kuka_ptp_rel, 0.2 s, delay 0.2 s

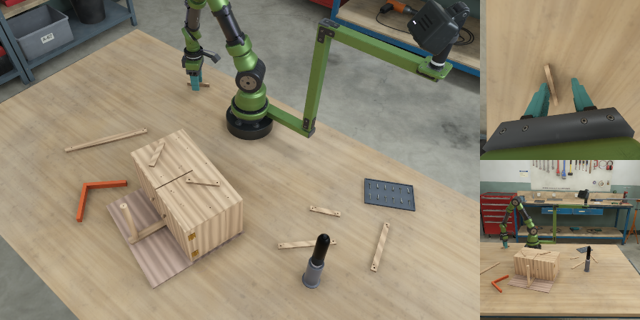R joints 63 20 -36 135 14 35 -68, -27 -284 786, 0 0 -100, 85 53 0, 44. Camera 813 622 1745, -50 -41 -76, -63 77 0

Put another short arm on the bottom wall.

PTP_REL {A1 0.05, A2 -0.02, A3 0.06, A4 0.00, A5 -0.05, A6 -0.01, A7 0.05}
